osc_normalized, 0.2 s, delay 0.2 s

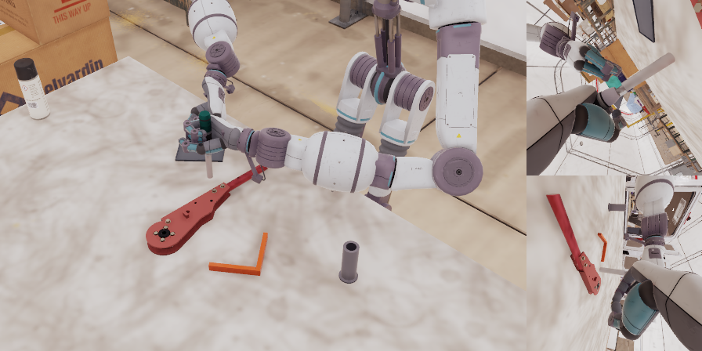R 539 -225 922, 85 -20 -49, 25 97 4, 0, tips 24 49 133, 27 67 135, 9 56 79. L 632 -147 1004, 88 -47 5, 47 88 -5, 0, tips 47 -77 128, 30 -52 80, 8 -50 80. Base. Camera 1337 900 1970, -52 -54 -66, -70 71 -3

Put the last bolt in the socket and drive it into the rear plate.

[0.042, 0.013, 0.032, -0.007, -0.079, 0.134, 0.99, 0.000, 0.000, 0.000, 0.000, 0.000, 0.000, 0.000, 0.000, 0.000, 0.024, -0.086, 0.157, 0.001, 0.007, -0.006, 1.00, 0.000, 0.000, 0.000, 0.000, 0.000, 0.000, 0.000, 0.000, 0.000, 0.000, 0.000, 0.000]
